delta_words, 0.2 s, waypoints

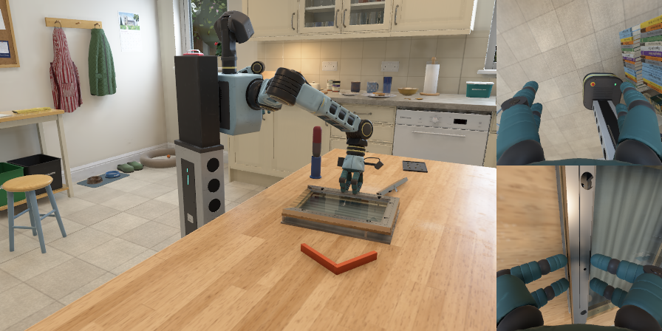R 328 451 1173, -15 95 -27, -42 -31 -85, 26, tips 19 -21 109, 19 21 109, -19 21 109, -19 -21 109. L 50 287 2029, 0 100 0, 62 0 -79, 112, tips 19 66 131, 19 -66 131, -19 -66 131, -19 66 131. Base. Camera 485, 0 28 96, 100 1 0

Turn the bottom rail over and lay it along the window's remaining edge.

R right 1 up 4 away 1 open 1t500500500i500500500m500500499r500500500 L right 0 tipaway 0 B500500500
